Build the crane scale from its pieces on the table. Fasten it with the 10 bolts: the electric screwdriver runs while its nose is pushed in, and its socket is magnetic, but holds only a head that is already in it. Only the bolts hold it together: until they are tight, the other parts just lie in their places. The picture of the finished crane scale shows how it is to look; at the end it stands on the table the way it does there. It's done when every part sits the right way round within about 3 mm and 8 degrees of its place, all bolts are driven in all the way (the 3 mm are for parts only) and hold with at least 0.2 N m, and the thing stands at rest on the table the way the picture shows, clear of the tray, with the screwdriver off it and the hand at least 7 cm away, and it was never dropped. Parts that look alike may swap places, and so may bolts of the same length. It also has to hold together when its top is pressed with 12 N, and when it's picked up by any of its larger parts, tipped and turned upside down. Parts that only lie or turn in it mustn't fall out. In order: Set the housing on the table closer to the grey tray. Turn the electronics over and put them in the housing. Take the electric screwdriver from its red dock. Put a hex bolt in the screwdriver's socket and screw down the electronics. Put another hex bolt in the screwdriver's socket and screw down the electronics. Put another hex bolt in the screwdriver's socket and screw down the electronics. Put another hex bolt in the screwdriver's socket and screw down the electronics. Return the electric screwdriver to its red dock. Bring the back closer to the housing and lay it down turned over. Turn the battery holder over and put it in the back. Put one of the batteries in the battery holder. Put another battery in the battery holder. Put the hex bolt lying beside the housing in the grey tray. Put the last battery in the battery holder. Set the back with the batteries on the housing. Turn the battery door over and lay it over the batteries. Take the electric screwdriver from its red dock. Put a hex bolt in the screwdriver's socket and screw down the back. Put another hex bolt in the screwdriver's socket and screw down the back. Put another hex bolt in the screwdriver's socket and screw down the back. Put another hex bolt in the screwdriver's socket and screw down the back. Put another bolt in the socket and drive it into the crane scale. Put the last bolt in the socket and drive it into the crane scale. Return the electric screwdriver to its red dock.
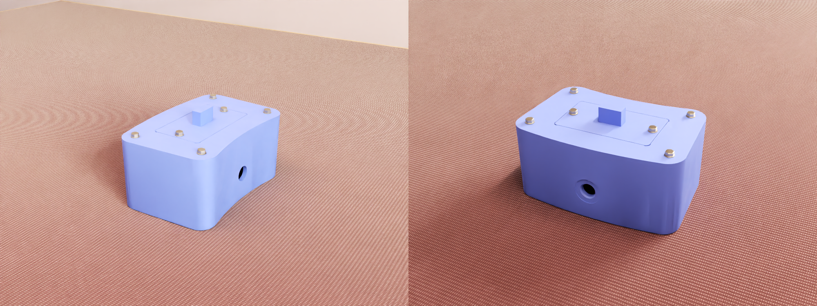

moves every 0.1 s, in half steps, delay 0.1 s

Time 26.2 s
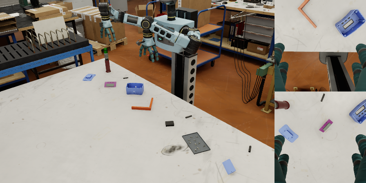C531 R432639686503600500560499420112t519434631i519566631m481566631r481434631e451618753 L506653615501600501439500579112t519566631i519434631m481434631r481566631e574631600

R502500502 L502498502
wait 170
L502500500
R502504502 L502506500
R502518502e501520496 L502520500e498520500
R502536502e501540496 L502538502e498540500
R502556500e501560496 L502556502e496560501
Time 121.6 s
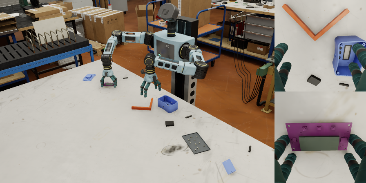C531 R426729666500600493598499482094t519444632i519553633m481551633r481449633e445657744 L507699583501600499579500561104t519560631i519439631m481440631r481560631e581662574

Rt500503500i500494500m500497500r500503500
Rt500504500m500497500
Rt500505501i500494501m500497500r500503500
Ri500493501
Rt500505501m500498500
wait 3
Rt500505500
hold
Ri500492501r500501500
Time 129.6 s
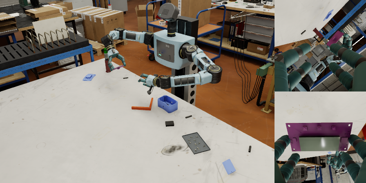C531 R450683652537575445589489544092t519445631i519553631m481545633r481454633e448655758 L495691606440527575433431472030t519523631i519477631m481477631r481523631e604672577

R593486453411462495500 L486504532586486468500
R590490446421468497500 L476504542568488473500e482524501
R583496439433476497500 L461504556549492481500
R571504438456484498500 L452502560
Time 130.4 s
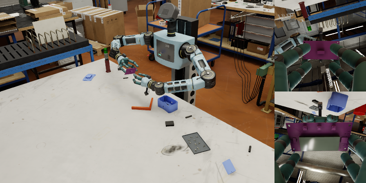C531 R475680635559528424572525565092t519445631i519553631m481545633r481454633e447670754 L484692620435496576427475436030t519523631i519477631m481477631r481523631e596680577

hold
L500498502500500500500
hold
hold
hold
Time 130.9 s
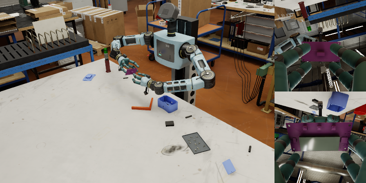C531 R476681634559528424572525565092t519445631i519553631m481545633r481454633e447671753 L484692621435496576427475436030t519523631i519477631m481477631r481523631e595680577

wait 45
L501500504
L492498511
L484498517498498500500
L475498526
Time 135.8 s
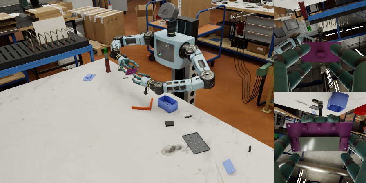C531 R476681634559528424572525565092t519445631i519553631m481545633r481454633e447671753 L483692622435496576427475436030t519523631i519477631m481477631r481523631e595680577

L472498531
L471498533
L474496530
L481496523
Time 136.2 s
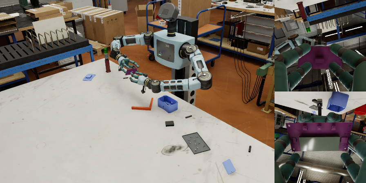C531 R476681634559528424572525565092t519445631i519553631m481545633r481454633e447671753 L479692626434497575427475436030t519523631i519477631m481477631r481523631e591682577

L489496516
L496498511
L498498508
hold
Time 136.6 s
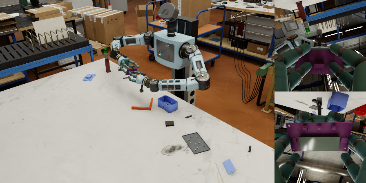C531 R476681634559528424572525565092t519445631i519553631m481545633r481454633e447671753 L476691629434497575427475436030t519523631i519477631m481477631r481523631e588683577

hold
hold
Lt500493500i500506500m500506500r500493500
Lt500488500i500511500m500511500r500488500
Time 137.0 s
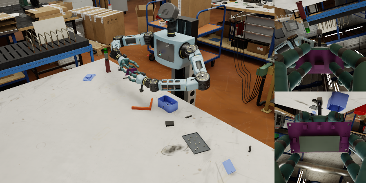C531 R476681634559528424572525565092t519445631i519553631m481545633r481454633e447671753 L476691629434497575427475436030t519523631i519477631m481477631r481523631e588683577

Li500511500m500511500
Lt500497499i500505499m500505499r500495499
Lt500497498i500507497m500508497r500492497
Lt500497498i500506497m500509496r500491496
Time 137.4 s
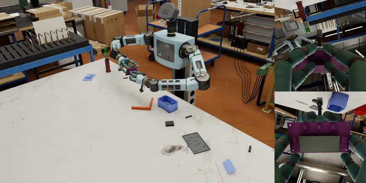C531 R476681634559528424572525565092t519445631i519553631m481545633r481454633e447671753 L476691629434497575427475436010t519513630i519487630m481484631r481515631e588683577

Lt500495498i500507497m500511496r500490496
Lt500497499
hold
Li500501500
hold
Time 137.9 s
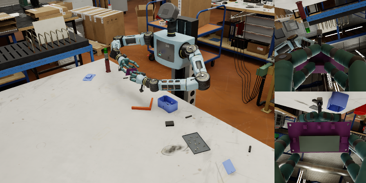C531 R476681634559528424572525565092t519445631i519553631m481545633r481454633e447671753 L476691629434497575427475436000t519508628i519493627m481485631r481514631e588683577

hold
Li500501500
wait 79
Ri501492501
Ri501492501
Ri501492501
Ri501492501
Ri501492501
Ri501492501
Ri501492501
Ri501492501
Ri501492501
Ri501492501
Ri501492501
Ri501492501
Ri501492501
Ri501492501
Ri501492501
Ri501492501
Ri501492501
Ri501492501
Ri501492501
Ri501492501
Ri501492501
Ri501492501
Ri501492501
Ri501492501
Ri501492501
Ri501492501
Ri501492501
Ri501492501
Ri501492501
Ri501492501
Ri501492501
Ri501492501
Ri501492501
Ri501492501
Ri501492501
Ri501492501
Ri501492501
Ri501492501
Ri501492501
Ri501492501
Ri501492501
Ri501492501
Ri501492501
Ri501492501
Ri501492501
Ri501492501
Ri501492501
Ri501492501
Ri501492501
Ri501492501
Ri501492501
Ri501492501
Ri501492501
Ri501492501
Ri501492501
Ri501492501
Ri501492501
Ri501492501
Ri501492501
Ri501492501
Ri501492501
Ri501492501
Ri501492501
Ri501492501
Ri501492501
Ri501492501
Ri501492501
Ri501492501
Ri501492501
Ri501492501
Ri501492501
Ri501492501
Ri501492501
Ri501492501
Ri501492501
Ri501492501
Ri501492501
Ri501492501
Ri501492501
Ri501492501
Ri501492501
Ri501492501
Ri501492501
Ri501492501
Ri501492501
Ri501492501
Ri501492501
Ri501492501
Ri501492501
Ri501492501
Ri501492501
Ri501492501
Ri501492501
Ri501492501
Ri501492501
Ri501492501
Ri501492501
Ri501492501
Ri501492501
Ri501492501
Ri501492501
Ri501492501
Ri501492501 Lt500500501i500499500m500509497r500492497
Ri501492501 Lt500506502i500493502m500503499r500498499
Ri501492501 Lt500512502i500486503m500495500r500506500
Ri501492501 Lt500514502i500484503m500492501r500509501
Ri501492501 Lm500492500r500509500
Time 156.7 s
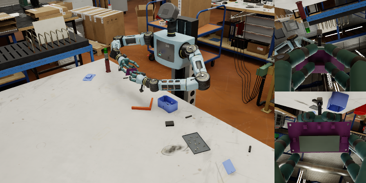C531 R476681634559528424572525565092t519445631i519553631m481545633r481454633e447671753 L476691629434497575427475436015t519517631i519485630m481482631r481517631e588683577

Ri501492501 Lm500493500r500506500
Ri501492501 Lm500494500
Ri501492501 Lr500501500
Ri501492501
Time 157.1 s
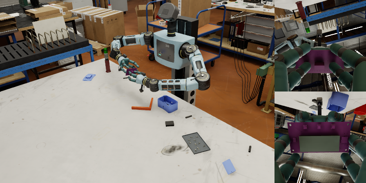C531 R476681634559528424572525565092t519445631i519553631m481545633r481454633e447671753 L476691629434497575427475436030t519523631i519477631m481475631r481524631e588683577

Ri501492501 L504500499m500499500
Ri501492501 L505498497496500497500
Ri501492501 L507498497491498492500m500501501
Ri501492501 L507496497486496487500m500502500
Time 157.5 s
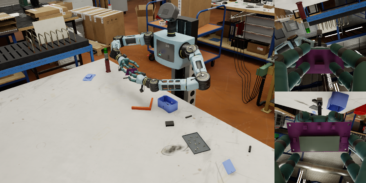C531 R476681634559528424572525565092t519445631i519553631m481545633r481454633e447671753 L477691628434498575427475436031t519524631i519477631m481474631r481524631e588682577

Ri501492501 L509496498483494482500
Ri501492501 L509494496479494482500m500502500
Ri501492501 L507492495478494479500
Ri501492501 L505492495479494482500
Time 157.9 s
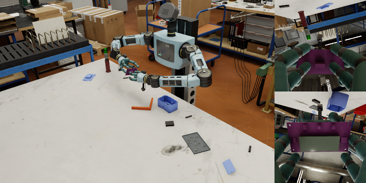C531 R476681634559528424572525565092t519445631i519553631m481545633r481454633e447671753 L478691628432511573427476436031t519524631i519477631m481476631r481524631e590677576

Ri501492501
Ri501492501
Ri501492501
Ri501492501
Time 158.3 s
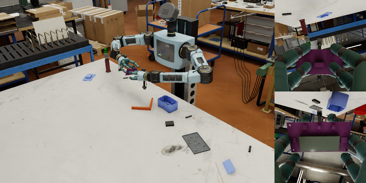C531 R476681634559528424572525565092t519445631i519553631m481545633r481454633e447671753 L478691627432521570427476436031t519524631i519477631m481476631r481524631e590670575

Ri501492501
Ri501492501
Ri501492501
Ri501492501
Ri501492501
Ri501492501
Ri501492501
Ri501492501
Ri501492501
Ri501492501
Ri501492501
Ri501492501
Ri501492501
Ri501492501
Ri501492501
Ri501492501
Ri501492501
Ri501492501
Ri501492501
Ri501492501
Ri501492501
Ri501492501
Ri501492501
Ri501492501
Ri501492501
Ri501492501
Ri501492501
Ri501492501
Ri501492501
Ri501492501
Ri501492501
Ri501492501
Ri501492501
Ri501492501
Ri501492501
Ri501492501
Ri501492501
Ri501492501
Ri501492501
Ri501492501
Ri501492501
Ri501492501
Ri501492501
Ri501492501
Ri501492501
Ri501492501
Ri501492501
Ri501492501
Ri501492501 L501500504502500502500
Ri501492501 L501502506503500505500
Ri501492501 L498502508505500505500
Ri501492501 L498502508505500507500
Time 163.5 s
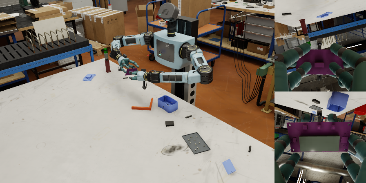C531 R476681634559528424572525565092t519445631i519553631m481545633r481454633e447671753 L478691627432520570427476436031t519524631i519477631m481476631r481524631e590671575

Ri501492501
Ri501492501
Ri501492501
Ri501492501
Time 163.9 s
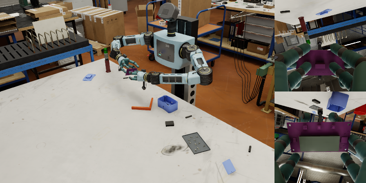C531 R476681634559528424572525565092t519445631i519553631m481545633r481454633e447671753 L477691628431517571428475436031t519524631i519477631m481476631r481524631e590673575

Ri501492501
Ri501492501 Lt500494500i500505500m500505500r500495500
Ri501492501
Ri501492501 Li500505500m500505500r500495500
Ri501492501 Lt500497499i500505499m500505499r500496499
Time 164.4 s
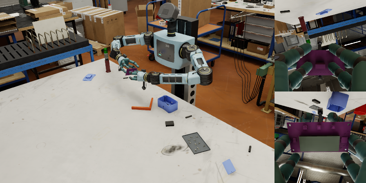C531 R476681634559528424572525565092t519445631i519553631m481545633r481454633e447671753 L477691628431516571428475436024t519519631i519479631m481479631r481521631e590673575

Ri501492501 Lt500493498i500509497m500510497r500491497
Ri501492501 Lt500493498i500510497m500510497r500490497
Ri501492501 Lt500494498m500508497
Ri501492501 Li500505499m500508498r500492498
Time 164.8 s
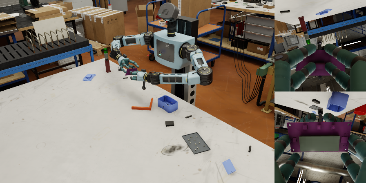C531 R476681634559528424572525565092t519445631i519553631m481545633r481454633e447671753 L477691628431516571428475436009t519513630i519488629m481485630r481516630e590673575

Ri501492501
Ri501492501
Ri501492501 Lm500508497
Ri501492501
Ri501492501
Ri501492501
Ri501492501
Ri501492501
Ri501492501
Ri501492501
Ri501492501
Ri501492501
Ri501492501
Ri501492501
Ri501492501
Ri501492501
Ri501492501
Ri501492501
Ri501492501
Ri501492501
Ri501492501
Ri501492501
Ri501492501
Ri501492501
Ri501492501
Ri501492501
Ri501492501
Ri501492501
Ri501492501
Ri501492501
Ri501492501
Ri501492501
Ri501492501
Ri501492501
Ri501492501
Ri501492501
Ri501492501
Ri501492501
Ri501492501
Ri501492501
Ri501492501
Ri501492501
Ri501492501
Ri501492501
Ri501492501
Ri501492501
Ri501492501
Ri501492501
Ri501492501
Ri501492501
Ri501492501
Ri501492501
Ri501492501
Ri501492501
Ri501492501
Ri501492501
Ri501492501
Ri501492501
Ri501492501
Ri501492501
Ri501492501
Ri501492501
Ri501492501
Ri501492501
Ri501492501
Ri502492501
Ri502492501
Ri502492501
Ri502492501
Ri502492501
Ri502492501
Ri502492501
Ri502492501
Ri502492501
Ri502492501
Ri502492501
Ri502492501
Ri502492501
Ri502492501
Ri502492501
Ri502492501
Ri502492501
Ri502492501
Ri502492501
Ri502492501
Ri502492501
Ri502492501
Ri502492501
Ri502492501
Ri502492501
Ri502492501
Ri502492501
Ri502492501
Ri502492501
Ri502492501
Ri502492501
Ri502492501
Ri502492501
Ri502492501
Ri502492501
Ri502492501
Ri502492501
Ri502492501
Ri502492501
Ri502492501
Ri502492501
Ri502492501
Ri502492501
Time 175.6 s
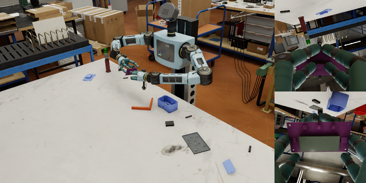C531 R476681634559528424572525565092t519445631i519553631m481545633r481454633e447671753 L477691628431516571428475436001t519510629i519492628m481486630r481515630e590673575

Ri502492501
Ri502492501
Ri502492501
Ri502492501
Ri502492501
Ri502492501
Ri502492501
Ri502492501
Ri502492501
Ri502492501
Ri502492501
Ri502492501
Ri502492501
Ri502492501
Ri502492501
Ri502492501
Ri502492501
Ri502492501
Ri502492501
Ri502492501
Ri502492501
Ri502492501
Ri502492501
Ri502492501
Ri502492501
Ri502492501
Ri502492501
Rt500503501i501496501
Rt500501500i500499500
Rt500498500i500502500m500502500r500498500
Rt500496500i500504500m500505500r500495500
Rt500491500i500510500m500513500r500487500
Rm500514499r500486499
Rt500496500m500512499r500488499
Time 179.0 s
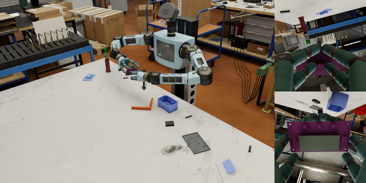C531 R476681634559528424572525565102t519440631i519558631m481550633r481449633e447671753 L477691628431517571428475436001t519510629i519492628m481486630r481515630e590673575

Rm500508498r500493498
R497496507r500496499
R486492520m500503499
R475486536r500498499
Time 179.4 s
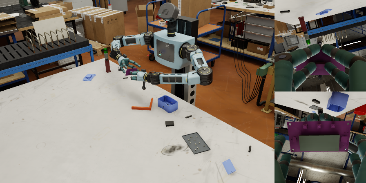C531 R476681634559528424572525565112t519435631i519564631m481562632r481438632e447671753 L477691628431517571428475436001t519510629i519492628m481486630r481515630e590673575

R466482548
R460482559502494513500 L505498497494502497500
R457484563503482535500e507470528 L515496487481506492500
R455486563503470558500 L528494471464510485500
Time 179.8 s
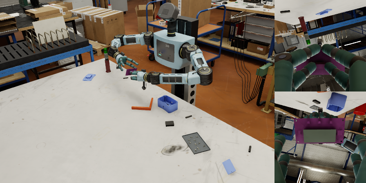C531 R471679641559529424572525565112t519436631i519564631m481564631r481436631e448670759 L478691628431517571427475436001t519510629i519492628m481486630r481515630e590673575

R456490561506460574500 L539494457449514480500
R456496561506456585500 L547494448437518476500
R454498560507456589500 L550494442432518473500e506428501
R454500560507454589500 L550494440428518472500
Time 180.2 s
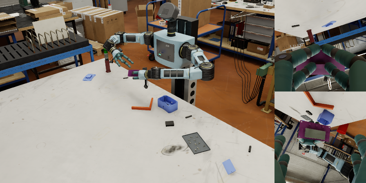C531 R464678651557551436546545577112t519436631i519564631m481564631r481436631e449664760 L483691623439539569421468448001t519510629i519492628m481486630r481515630e592664574

R455500563507454589500 L550496440426518471500
R457500563510448583500 L550498442426520471500
R456500561516438574500 L550496442428520470500
R456500561524430566500 L552494443428520470500
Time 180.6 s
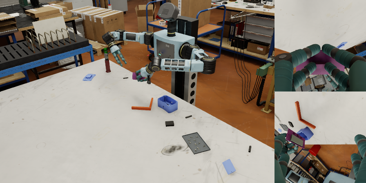C531 R457679661541577451500554584112t519436631i519564631m481564631r481436631e449659760 L491691613453571552412464470001t519510629i519492628m481486630r481515630e592654575

R456500559529426561500e490468457 L552494443428520470500
R458502557531424559500 L554494443426520469500e482454511
R460504558534424557500 L556496444426520471500
R463504554532428555500e497476475 L556498444426520471500
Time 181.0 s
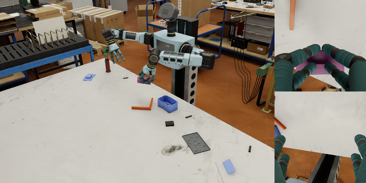C531 R450680672525594475451535580112t519436631i519564631m481564631r481436631e447655756 L499691603471593524404472493001t519510629i519492628m481486630r481515630e590648576

R466502548529436550500 L556498444428520472500
R474502538523450539500 L553498445432518473500
R485500524513468525500 L548498450438516474500
R494500511508484512500 L538498461451514480500
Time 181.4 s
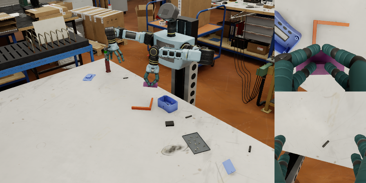C531 R443681680503600495420505559112t519436631i519564631m481564631r481436631e447652753 L508691593486598489402487512001t519510629i519492628m481486630r481515630e589642577

L523498476470508486500
L512498490485504493500
hold
hold
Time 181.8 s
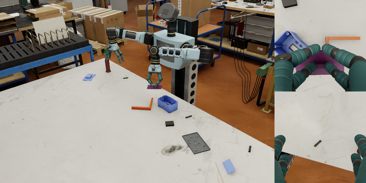C531 R442681682498600499416499554112t519436631i519564631m481564631r481436631e447651753 L513691588492595469402498519001t519510629i519492628m481486630r481515630e589640578

hold
hold
hold
B496502500
B485507500
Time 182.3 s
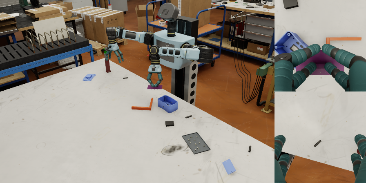C531 R442681682498600499416499554112t519436631i519564631m481564631r481436631e447651753 L513691588493595468402500519001t519510629i519492628m481486630r481515630e588640578

B470514500
B458519500
B452522500
B452523500
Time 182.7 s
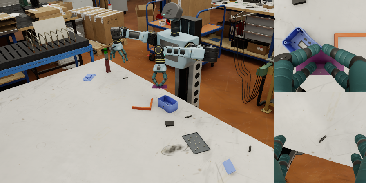C531 R453682684499600499416500554112t519436631i519564631m481564631r481436631e459651756 L524691590494595468402500519001t519510629i519492628m481486630r481515630e601640581

B458520500
B468515500
B483508500
hold
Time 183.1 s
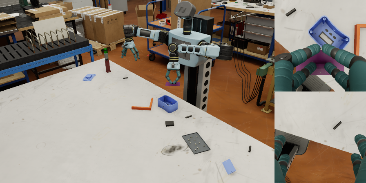C531 R474681688498600499416499554112t519436631i519564631m481564631r481436631e478651760 L545691594493595468402499519001t519510629i519492628m481486630r481515630e619640585

hold
hold
hold
hold
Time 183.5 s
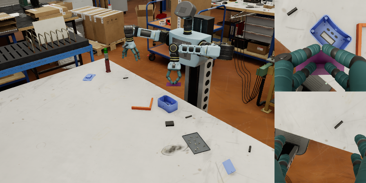C531 R474682689499600499416499554112t519436631i519564631m481564631r481436631e479651760 L545691594494595468402500519001t519510629i519492628m481486630r481515630e620640585

hold
hold
hold
hold
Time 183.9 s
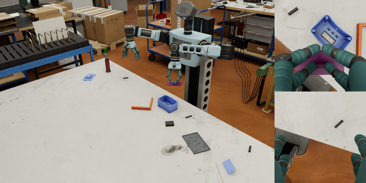C531 R475681689498600499416499554112t519436631i519564631m481564631r481436631e479651760 L545691595493595468402499519001t519510629i519492628m481486630r481515630e621640585

hold
hold
hold
hold
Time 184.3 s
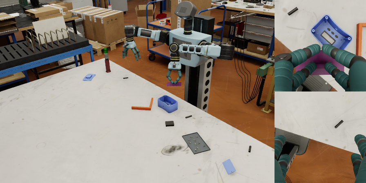C531 R475681689498600499416499554112t519436631i519564631m481564631r481436631e479651760 L545691595493595468402500519001t519510629i519492628m481486630r481515630e621640585

hold
L496500497500508500500
L490500490498520502500
L481502482498534502500
L474504475497544504500
L470506474497550504500
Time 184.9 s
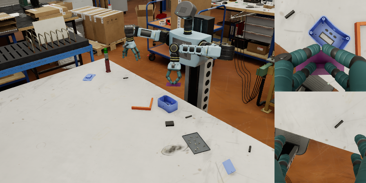C531 R475681689498600499416499554112t519436631i519564631m481564631r481436631e479651760 L544691593490594468404500528001t519510629i519492628m481486630r481515630e621641585

L469506472497554504500
L469506472495556503500
L471506470495556505500
L475512473495554505500
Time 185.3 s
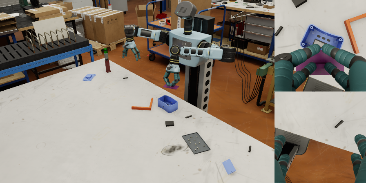C531 R475681689498600499416499554112t519436631i519564631m481564631r481436631e480651760 L538692589481594471416499554001t519510629i519492628m481486630r481515630e623644584

L478518475497552506500
L482530478497544504500
L485544483e503514496
L488558488
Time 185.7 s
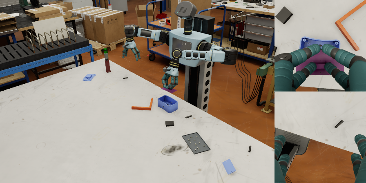C531 R475681689498600499416499554112t519436631i519564631m481564631r481436631e480651760 L534695585472593476433499574001t519510629i519492628m481486630r481515630e626647584

L493568493
L497568495
L500560500
L502544502
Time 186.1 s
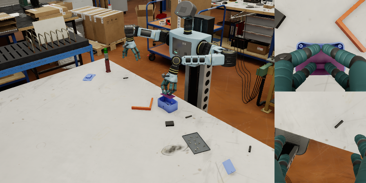C531 R475681689498600499416499554112t519436631i519564631m481564631r481436631e479651760 L532705583470593478439499579001t519510629i519492628m481486630r481515630e625650583

hold
L502510502
hold
hold
